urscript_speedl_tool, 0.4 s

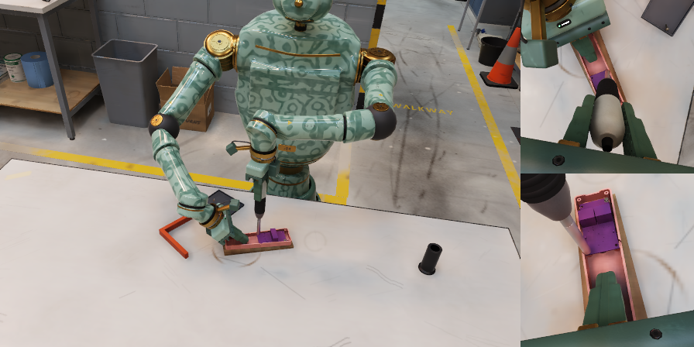R -5 953 925, 67 73 12, 19 -1 -98, 0. L 39 796 952, 1 100 -1, 41 0 91, 30. Base. Camera 1739, 3 61 79, 100 -5 0

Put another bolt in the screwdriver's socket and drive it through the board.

speedl(in_tool([0.002, 0.001, -0.001, 0.00, 0.00, 0.00]), a=5) # right
rq_move(255) # right
speedl(in_tool([-0.002, -0.001, -0.084, 0.00, 0.00, 0.00]), a=5) # left
rq_move(255) # left
set_base([0.000, 0.000, 0.000])
